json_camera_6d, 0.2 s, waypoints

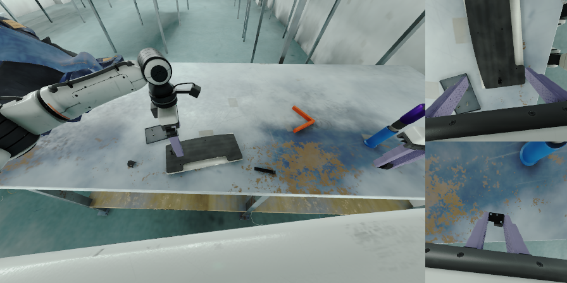R 625 80 512, 0 59 81, 98 16 -12, 33. L -127 -14 524, 0 59 81, 22 79 -57, 128. Base. Head -6 54. Camera 525, 0 -59 -81
{"right": {"position": [0.625, 0.080, 0.512], "rotation": [0.206, -0.793, 0.573, 0.979, 0.165, -0.124], "gripper": 0.033}, "left": {"position": [-0.127, -0.014, 0.524], "rotation": [0.976, -0.177, 0.124, 0.216, 0.791, -0.572], "gripper": 0.128}, "base": [0.000, 0.000, 0.000], "head": [-0.105, 0.942]}

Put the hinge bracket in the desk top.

{"right": {"position": [0.576, 0.074, 0.514], "rotation": [0.282, -0.777, 0.563, 0.959, 0.231, -0.162], "gripper": 0.023}, "left": {"position": [-0.170, -0.013, 0.512], "rotation": [0.976, -0.175, 0.127, 0.216, 0.789, -0.575], "gripper": 0.128}, "base": [0.000, 0.000, 0.000], "head": [-0.105, 0.942]}
